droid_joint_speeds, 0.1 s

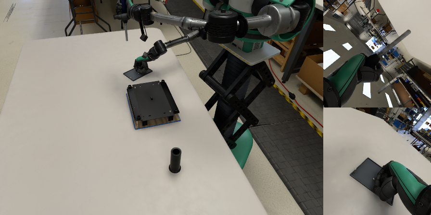R joints -10 19 -6 109 -19 -76 86, 411 -333 0, 20 6 -98, 40 -92 3, 0, tips 18 40 105, 19 53 108, 6 44 70, -10 40 63, -21 39 56. L joints 95 -3 -99 68 7 4 -6, 539 -322 388, 78 -62 -7, 62 77 13, 0, tips 35 -64 102, 20 -38 67, 5 -37 67, -10 -33 63, -22 -32 60. Torso joints 309. Base. Camera 865 750 819, -36 -64 -68, -88 48 1

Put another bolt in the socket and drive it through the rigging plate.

[-0.01, 0.01, 0.03, 0.11, 0.03, -0.08, -0.05, 1.00, 0.000, 0.000, 0.000, 0.000, 0.000, 0.000, 0.000, 0.000, 0.000, 0.000, 0.000, -0.014, 0.000, 0.000, 0.000, 0.00, 0.00, 0.00, 0.00, 0.00, 0.00, 0.00, 1.00, 0.000, 0.000, 0.000, 0.000, 0.000, 0.000, 0.000, 0.000, 0.000, 0.000, 0.000, 0.000, 0.000, 0.000, 0.000, 0.000, 0.000, 0.000, 0.00]
